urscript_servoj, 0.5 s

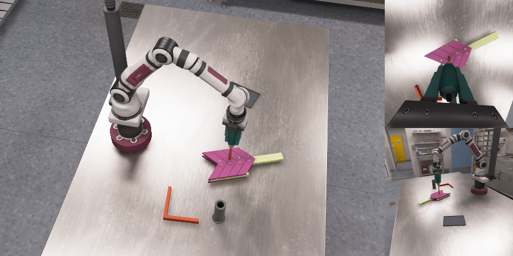R joints 8 29 94 -19 67 75, 420 -56 167, 0 0 -100, 98 -19 0, 30. Camera 445 -1022 1514, -11 59 -80, 98 19 1
servoj([0.1313, 0.5117, 1.6336, -0.3233, 1.1709, 1.3147])
rq_move(160)

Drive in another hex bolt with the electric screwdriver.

servoj([0.1300, 0.5220, 1.6379, -0.3191, 1.1546, 1.3218])
rq_move(255)
